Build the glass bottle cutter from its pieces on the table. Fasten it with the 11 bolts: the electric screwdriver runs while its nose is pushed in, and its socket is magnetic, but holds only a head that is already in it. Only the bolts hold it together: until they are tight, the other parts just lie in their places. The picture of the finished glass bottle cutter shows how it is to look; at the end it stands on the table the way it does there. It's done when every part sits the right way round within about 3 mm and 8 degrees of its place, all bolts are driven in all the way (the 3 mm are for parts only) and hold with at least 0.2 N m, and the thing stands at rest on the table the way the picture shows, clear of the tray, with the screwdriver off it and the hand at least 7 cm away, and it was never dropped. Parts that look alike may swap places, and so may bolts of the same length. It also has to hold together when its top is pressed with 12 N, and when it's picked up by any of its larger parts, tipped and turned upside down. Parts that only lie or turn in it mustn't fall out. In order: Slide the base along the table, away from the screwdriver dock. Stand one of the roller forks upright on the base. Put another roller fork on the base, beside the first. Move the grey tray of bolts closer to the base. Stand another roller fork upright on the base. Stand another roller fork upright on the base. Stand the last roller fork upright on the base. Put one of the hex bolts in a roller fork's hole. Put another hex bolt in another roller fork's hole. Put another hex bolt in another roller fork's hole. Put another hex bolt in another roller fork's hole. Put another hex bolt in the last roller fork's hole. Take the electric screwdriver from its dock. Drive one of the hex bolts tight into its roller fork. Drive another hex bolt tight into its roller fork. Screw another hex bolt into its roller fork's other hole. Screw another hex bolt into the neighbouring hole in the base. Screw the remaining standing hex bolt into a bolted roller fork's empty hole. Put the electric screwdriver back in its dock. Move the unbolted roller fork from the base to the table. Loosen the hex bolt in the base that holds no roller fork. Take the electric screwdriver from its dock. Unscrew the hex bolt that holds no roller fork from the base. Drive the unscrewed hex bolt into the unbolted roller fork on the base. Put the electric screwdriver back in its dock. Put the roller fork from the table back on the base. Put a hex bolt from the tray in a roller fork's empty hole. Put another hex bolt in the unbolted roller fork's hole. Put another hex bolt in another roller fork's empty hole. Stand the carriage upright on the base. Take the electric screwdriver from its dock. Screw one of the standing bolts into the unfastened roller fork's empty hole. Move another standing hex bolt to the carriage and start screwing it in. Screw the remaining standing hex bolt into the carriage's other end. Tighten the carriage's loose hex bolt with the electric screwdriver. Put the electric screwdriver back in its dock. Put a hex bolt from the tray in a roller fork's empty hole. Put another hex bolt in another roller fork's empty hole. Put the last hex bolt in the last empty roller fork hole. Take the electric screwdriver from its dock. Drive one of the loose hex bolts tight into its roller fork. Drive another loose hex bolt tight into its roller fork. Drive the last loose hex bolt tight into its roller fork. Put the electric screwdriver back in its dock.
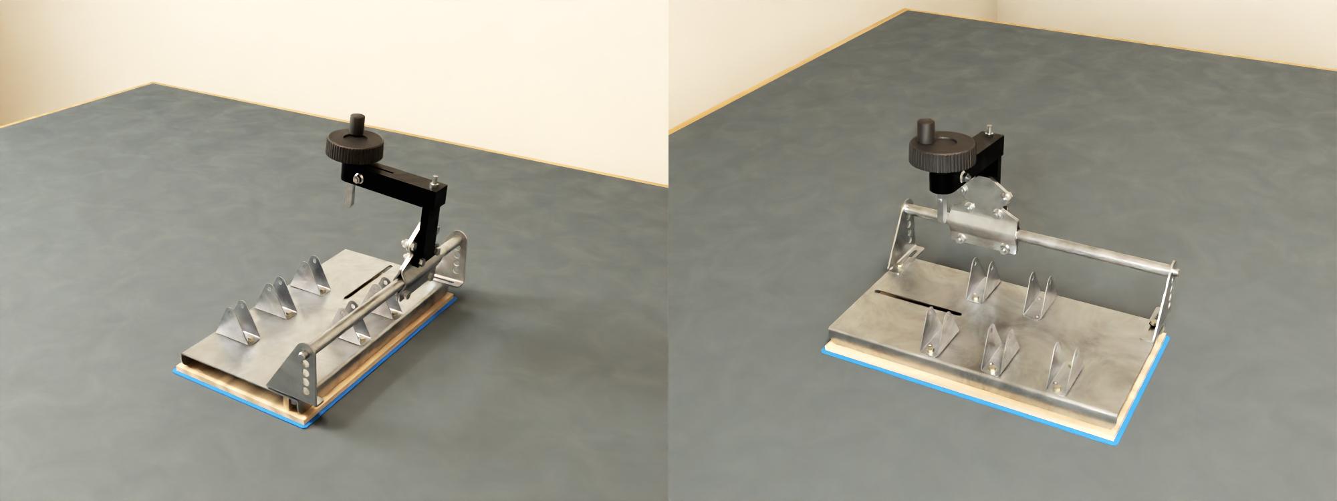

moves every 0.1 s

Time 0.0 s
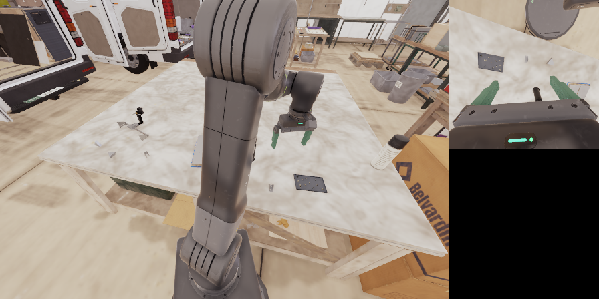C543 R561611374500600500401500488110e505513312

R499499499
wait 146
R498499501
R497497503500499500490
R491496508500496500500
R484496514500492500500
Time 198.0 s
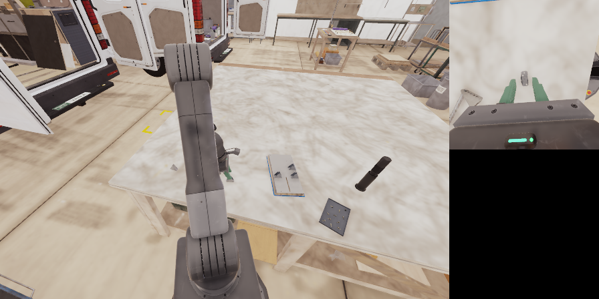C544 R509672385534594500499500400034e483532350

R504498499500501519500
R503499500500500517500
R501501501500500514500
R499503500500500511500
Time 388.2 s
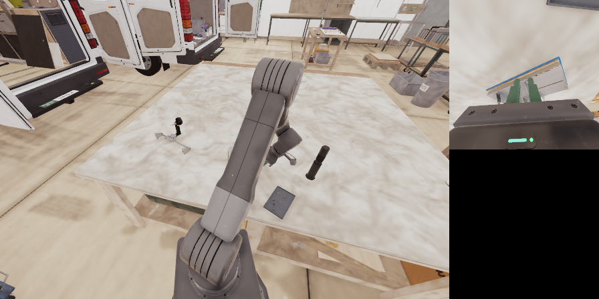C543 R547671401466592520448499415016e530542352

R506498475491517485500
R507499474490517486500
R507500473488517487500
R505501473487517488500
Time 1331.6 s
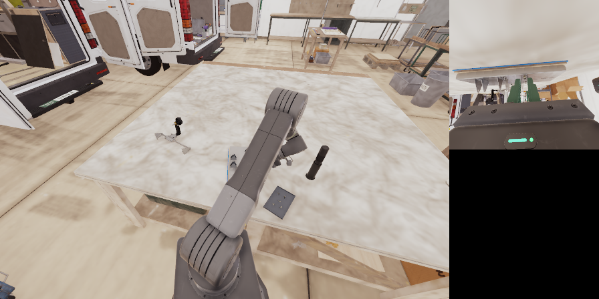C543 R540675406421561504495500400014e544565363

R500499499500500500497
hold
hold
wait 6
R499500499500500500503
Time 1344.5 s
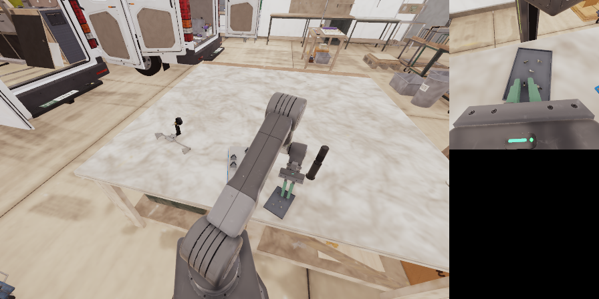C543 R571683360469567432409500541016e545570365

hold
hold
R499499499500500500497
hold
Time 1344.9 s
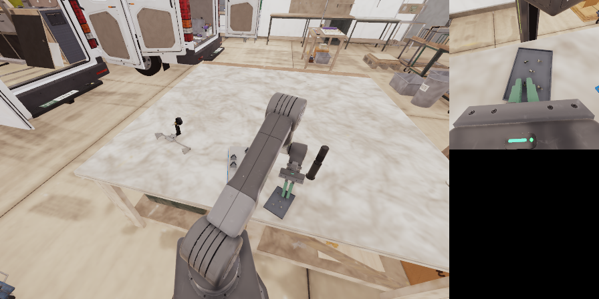C543 R571683360469567432409500541010e545570365

R499499499501500500497
hold
hold
hold
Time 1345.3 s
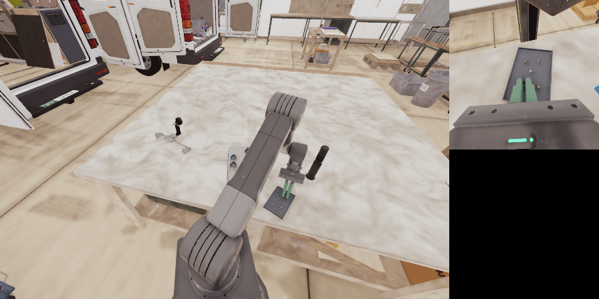C543 R571683360469567433409500541006e545569365

R499500500500500500497
hold
hold
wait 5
R499497499
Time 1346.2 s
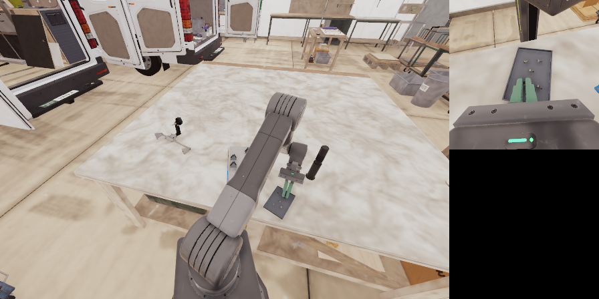C543 R571683360469567432409500541006e545570365

R499493499
R499488501502498499500
R499486504504495498500
R498486509508490497500
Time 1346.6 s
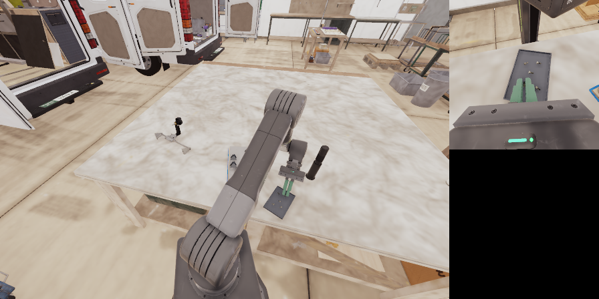C543 R570679361472569433408500538006e543565364

R497489513512486496500
R496491516514484496500
R496492519516482496500
R495494520517481497500
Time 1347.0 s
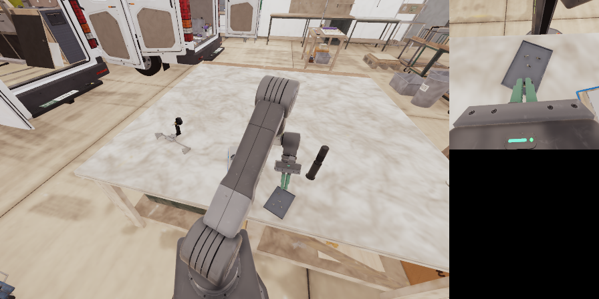C543 R569675368491582444401500516006e534554361

R494495520517481499500
R494496521517482500500
R495495521518482501500
R493494521518481502500
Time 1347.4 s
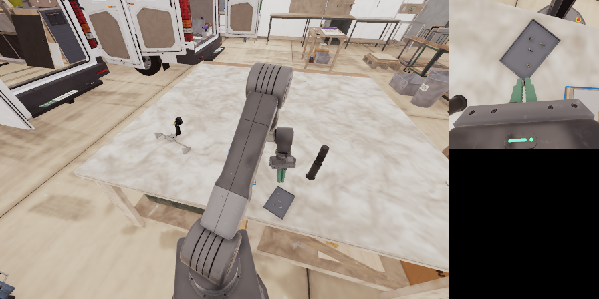C543 R567674377504594466401499488006e527545357

R491494522517481503500
R491495523517481505500
R491497523517482506500
R490497522516482507500
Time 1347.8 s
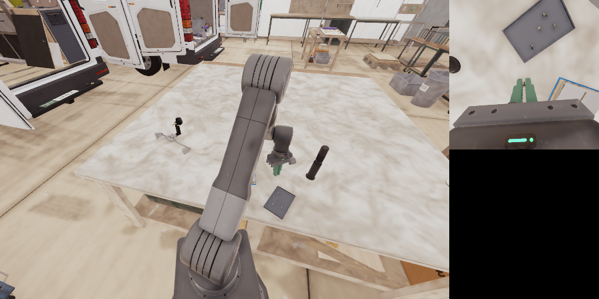C543 R564672387503600491408500461006e524540352

R489496522515481508500
R489495522515481509500
R488495521514481510500
R487496520513481511500
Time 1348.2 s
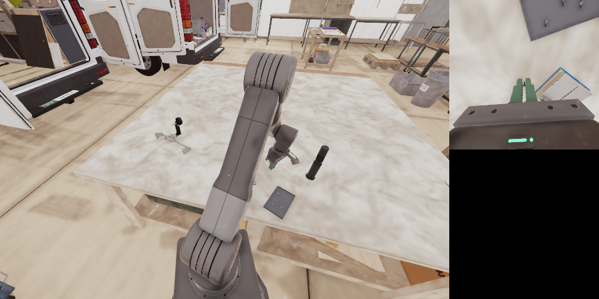C543 R560671396492599510420500439006e525539350

R487497519513481512500
R487497519512481514500
R486497518511481515500
R486498518510481515500
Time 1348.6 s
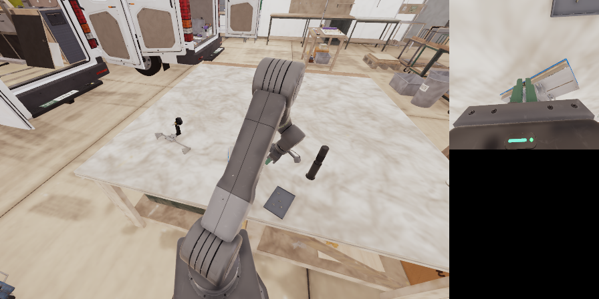C543 R555670405470593522440500420006e531543352

R486499516509481515500
R485500516507481516500
R485500517506481517500
R486500516505481517500
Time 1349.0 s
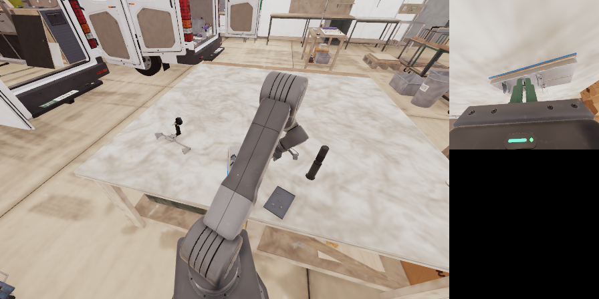C543 R548670413441579519468499405006e538553358

R488500514505482516500
R489501512503485514500
R491503509502488512500
R493503505501492508500
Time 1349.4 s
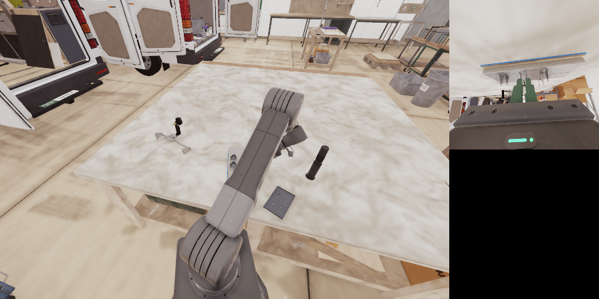C543 R544671419423564507491500400006e542567366

R495503502
R497501500501499501500
hold
R500499499500500500500
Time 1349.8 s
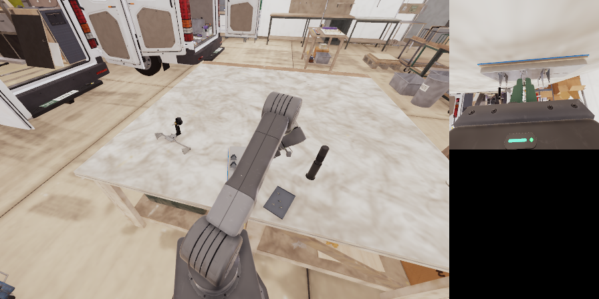C543 R543672419421561504495500400006e543570367

hold
hold
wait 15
R498501499
R497503500
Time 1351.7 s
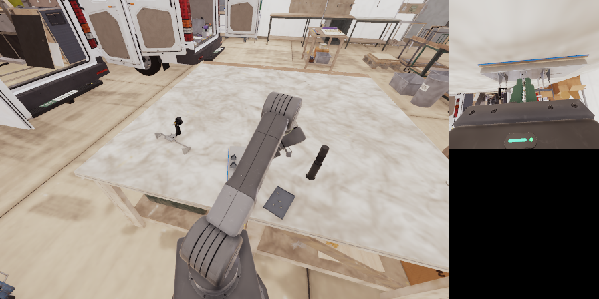C543 R543672419421561504495500400006e543570367

R495507500
R494511500
R493512500
R494510499
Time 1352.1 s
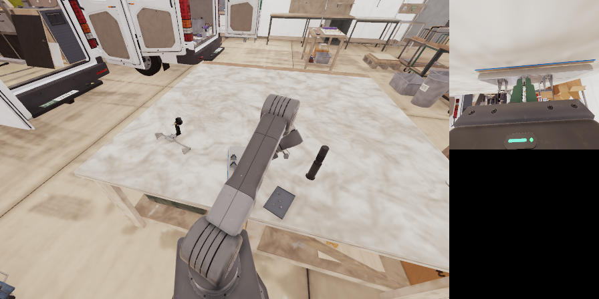C543 R540677420421561504495500400006e542573369

R496507499
R497504499
R498502499
R498501500
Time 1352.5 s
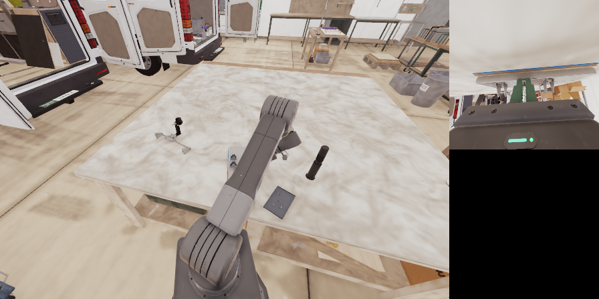C543 R539679420421561504495500400006e542574370

R498501500
R498501498
R499500496
hold
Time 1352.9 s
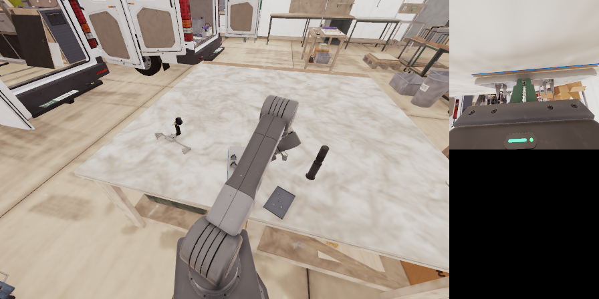C543 R539680419421561504495500400006e542574370

R500500499
R500500501
R500501502
hold
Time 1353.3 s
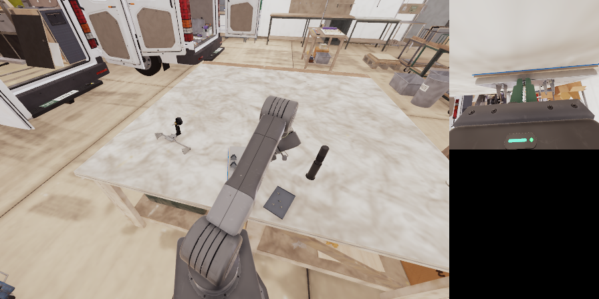C543 R539680420421561504495500400006e542575370

hold
R499501499
R499501498
R499501499
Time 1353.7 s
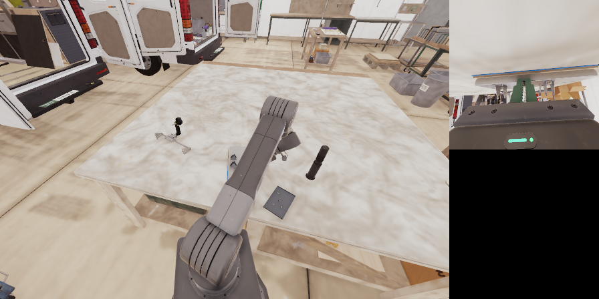C543 R539680420421561504495500400006e542575370

R499499500
hold
hold
hold
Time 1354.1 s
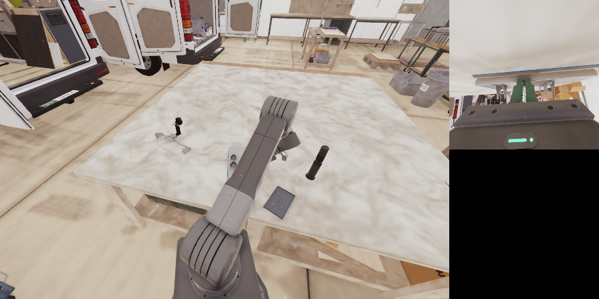C543 R539680420421561504495500400006e542575370

hold
hold
hold
hold
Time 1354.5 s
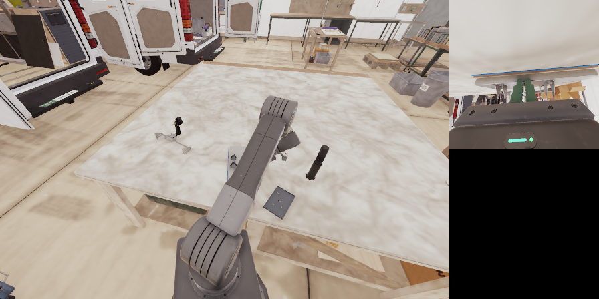C543 R539680420421561504495500400006e542575370

hold
hold
hold
hold
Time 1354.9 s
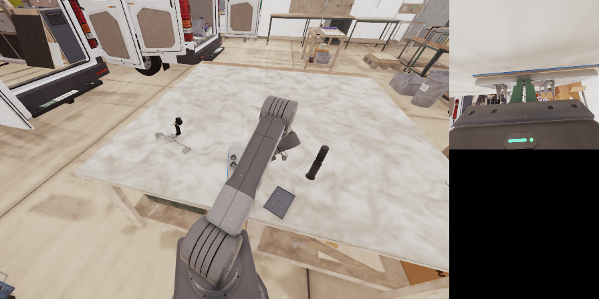C543 R539680420421561504495500400006e542575370

hold
R499500499500500500504
hold
R499499499
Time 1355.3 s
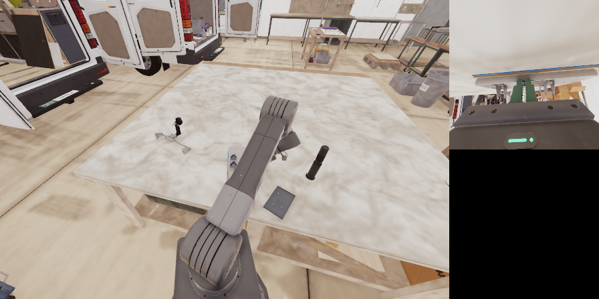C543 R539680420421561504495500400006e542575370

hold
R500497499
R503493499
R506489499
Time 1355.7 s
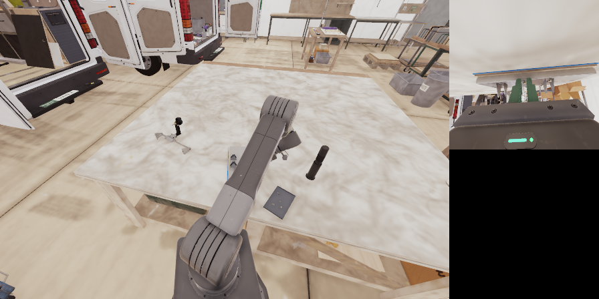C543 R540678420421561504495500400010e542574370

R507489498
R505491498
R503494499
hold
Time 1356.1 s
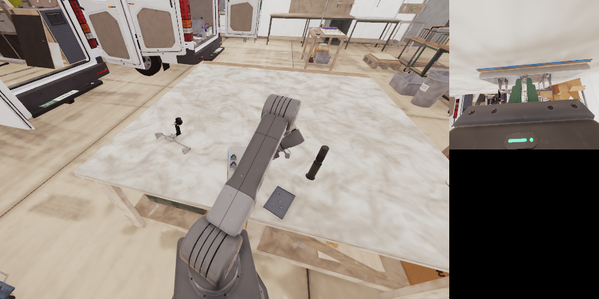C543 R542675420421561504495500400010e543572368

hold
hold
hold
hold
hold
hold
hold
hold
R499499499
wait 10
R500496499499501500500
R500493498498503500506
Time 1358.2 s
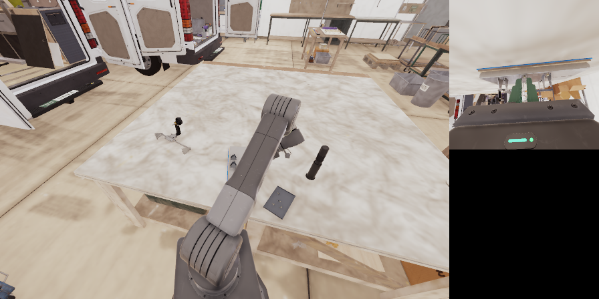C543 R542675420421561504494499400010e543572368

R501490496495507500500
R502489493491511501500
R502489490487516502500
R502491488485519502500
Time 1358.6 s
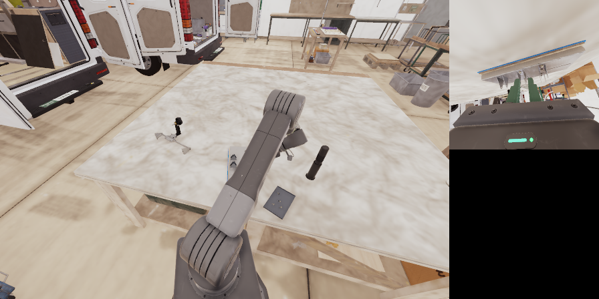C543 R543671417421561510475484405016e543567365

R503490488484520503500
R503490488483520504500
R504490488483520504500
R504490487484520504500
